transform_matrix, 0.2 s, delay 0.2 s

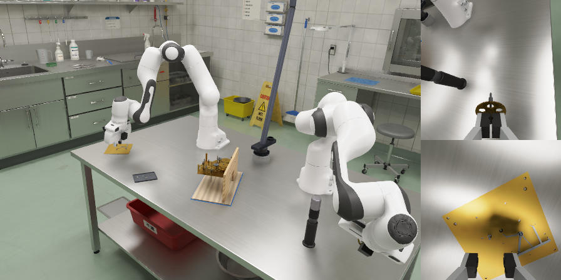R 505 -669 48, 5 -16 -99, -95 -31 1, 31. L 516 749 159, -60 -39 -70, -20 92 -34, 2. Camera 1508 967 858, -68 -62 -39, -68 73 3
right matrix: 0.307 -0.951 0.045 0.505 -0.936 -0.310 -0.164 -0.669 0.170 0.008 -0.985 0.048; gripper: 0.031
left matrix: -0.774 -0.200 -0.601 0.516 0.064 0.920 -0.388 0.749 0.630 -0.338 -0.699 0.159; gripper: 0.002

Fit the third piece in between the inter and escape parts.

right matrix: 0.306 -0.951 0.044 0.505 -0.937 -0.310 -0.164 -0.669 0.170 0.009 -0.985 0.048
left matrix: -0.814 0.161 -0.558 0.545 0.406 0.845 -0.349 0.705 0.415 -0.510 -0.753 0.227; gripper: 0.000
